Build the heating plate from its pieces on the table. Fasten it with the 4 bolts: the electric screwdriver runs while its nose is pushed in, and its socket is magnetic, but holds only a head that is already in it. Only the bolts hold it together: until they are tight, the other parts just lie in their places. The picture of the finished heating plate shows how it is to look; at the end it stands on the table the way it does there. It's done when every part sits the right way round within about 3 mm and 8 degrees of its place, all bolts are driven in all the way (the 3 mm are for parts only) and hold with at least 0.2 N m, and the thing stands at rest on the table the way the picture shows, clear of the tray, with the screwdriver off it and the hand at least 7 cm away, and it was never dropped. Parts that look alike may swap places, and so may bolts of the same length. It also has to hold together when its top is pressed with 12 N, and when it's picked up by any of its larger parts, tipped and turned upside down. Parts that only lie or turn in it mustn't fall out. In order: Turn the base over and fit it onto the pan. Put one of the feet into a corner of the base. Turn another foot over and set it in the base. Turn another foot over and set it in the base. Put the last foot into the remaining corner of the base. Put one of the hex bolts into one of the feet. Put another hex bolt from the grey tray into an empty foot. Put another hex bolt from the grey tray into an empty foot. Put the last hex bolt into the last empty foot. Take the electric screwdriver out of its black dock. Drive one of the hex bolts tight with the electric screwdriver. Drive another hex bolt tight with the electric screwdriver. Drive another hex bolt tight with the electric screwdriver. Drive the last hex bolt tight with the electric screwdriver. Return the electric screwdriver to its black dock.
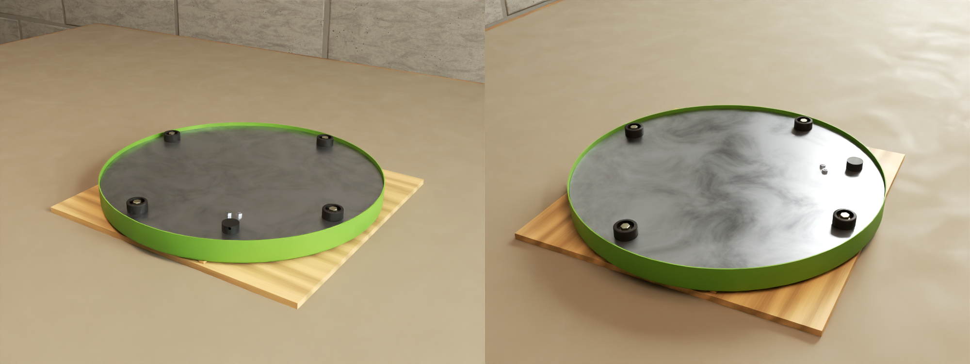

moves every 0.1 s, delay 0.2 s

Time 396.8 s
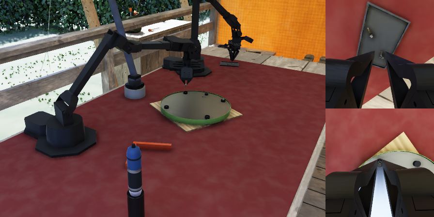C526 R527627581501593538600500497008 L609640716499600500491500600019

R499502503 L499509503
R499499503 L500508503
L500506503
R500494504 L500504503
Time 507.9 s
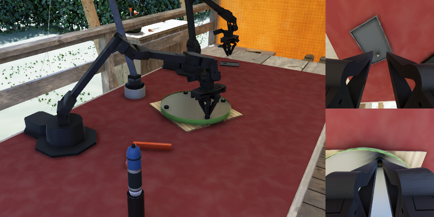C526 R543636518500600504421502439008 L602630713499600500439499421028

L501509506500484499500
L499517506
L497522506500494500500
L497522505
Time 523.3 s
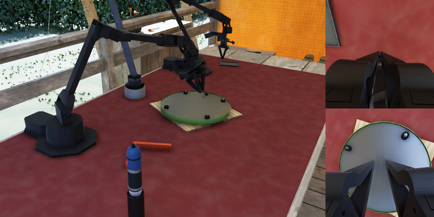C526 R538620544539592494450516415020 L584626677494599490485489402003

R492466543494483477500 L473482432493491501500
R493465542494483477503 L473480431493491501500
R494465542494483477500 L473479430493491501500
R494468542494483478500 L472478429493491502500
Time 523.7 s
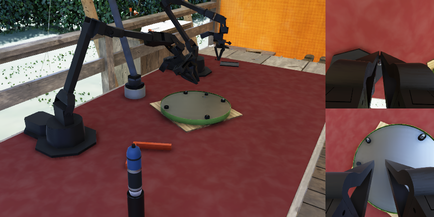C526 R535616557558581494468516407020 L574622656492598484498484401003

R494475543493483479500 L472479429493491502500
R494479543493483479500 L472479429493491502500
R494480544493483479500 L472479429492491502500
R494482544492483479500 L472480429492490502500
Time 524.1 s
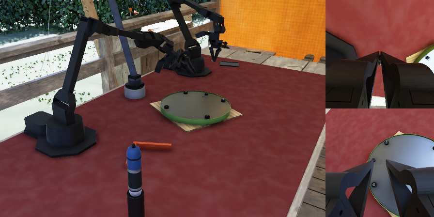C526 R533611570574567500488513402023 L565617636491597478511479403003

R494480545492483479500 L471480429492490502500
R496478543493484480500 L471480432493490502500
R501477541494485482500 L472480436493492502500
R510478534497488484500 L476482446494493502500
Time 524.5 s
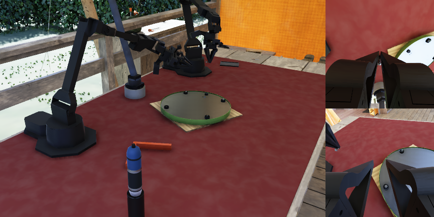C526 R532607583586550508507504400023 L556613615491595472523475406003

R521481524498492487500 L482484457494495501500
R526486514 L489487470
R526490507 L494489481496498500500
R523490502
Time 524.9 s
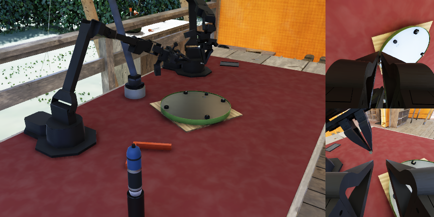C526 R533606593591539517520496402023 L548610600491594467531472409003

R517489501 L499492492
R511488502
hold
hold
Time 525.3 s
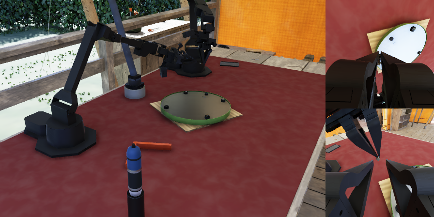C526 R539607593591538517520495402023 L547609598491594467533471410003

hold
hold
hold
hold
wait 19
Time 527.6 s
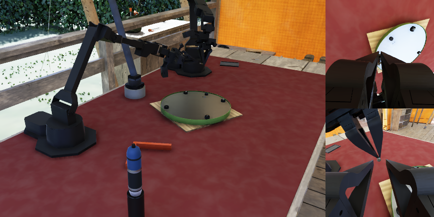C526 R540607594591537517520495402023 L547609598491594467533471410003

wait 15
R504486500
R506487501
R508488502
R511489502
R513489502
R514489502
R513489502
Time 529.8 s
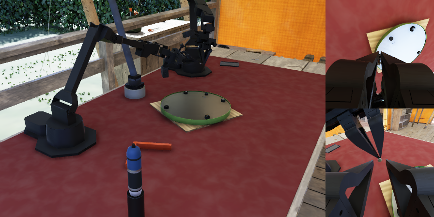C526 R541608595591538517521495402023 L547609598491594466533471410003

R512489503
R510488503
hold
R506486501
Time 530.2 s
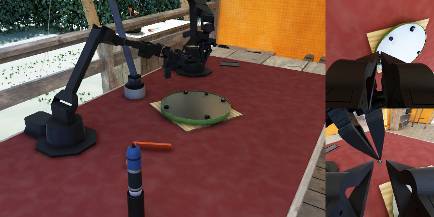C526 R544609595591538517520495402023 L547609598491594466533471410003

hold
hold
hold
hold
hold
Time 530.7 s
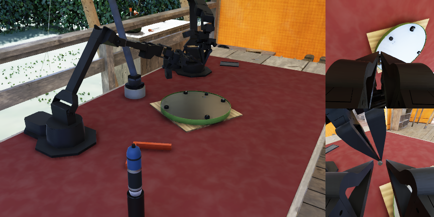C526 R545609595591538517520495402023 L547609598491594466533471410003

R504485500502500497477
hold
hold
R504486500502500498500
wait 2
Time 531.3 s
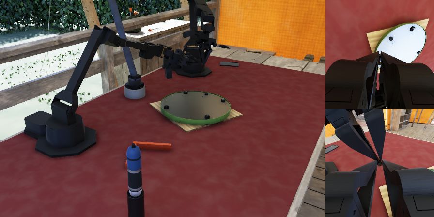C526 R545609595591537517520495402008 L547609598491594466533471410003

hold
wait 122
L498493496497500500514
L498493496497500500511
hold
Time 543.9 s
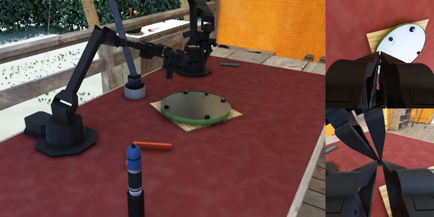C526 R545609595591537517520495402008 L548609598492594467533471410003

L498493496
R501484501 L499492497
R497479502502499497500 L500488498
R493474502503499497500 L502484499497499500500
R489473501 L503477501
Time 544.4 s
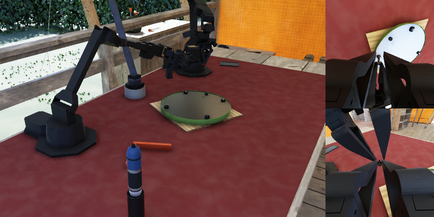C526 R545609595591537517520495402008 L548609598492594466533471410014

R484470499503499498500 L506471503496499500505
R480469495503499501500 L511469507
R477472488502499505500 L518471513496500500514
R477476477500499511500 L528477520497501499500
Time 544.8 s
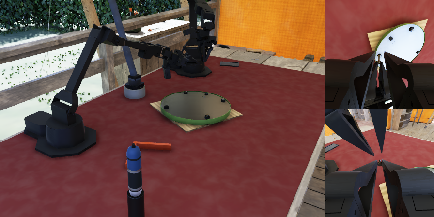C526 R542609595590539518521495402008 L548605600491594467533471410019

R477479468500499515500 L537484527498500499512
R477482463500499519500 L545490533
R477484459500500521500 L548495536499499500505
R475486459500500522500 L546496534
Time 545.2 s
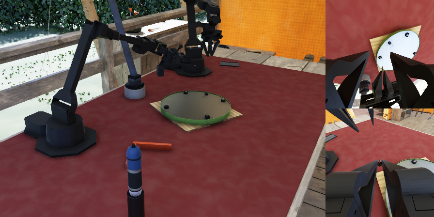C526 R534609587582554517524494403008 L558601607492594467531470410040

R472487461500500522500 L541496529
R471488463500500522500 L530495521
R471488463500500522500 L521495515
R472489463499500522500 L511495508498499500500
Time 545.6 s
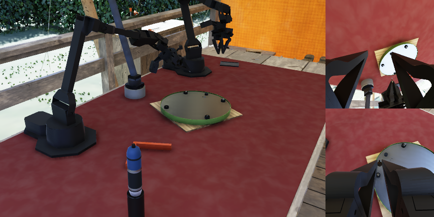C526 R525611575565574515527495404008 L572601617491594467532471410044

R472489463499500522500
R472490464499499522500
R472490464499499522500
R472490463499499522500
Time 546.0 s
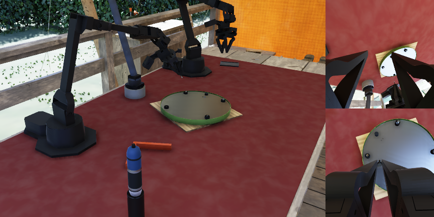C526 R516613564543589511529498404008 L575601619491594467533471410044

R473491463498499522500
R474493464498499521500
R476497466498499520500
R480506470498500517500
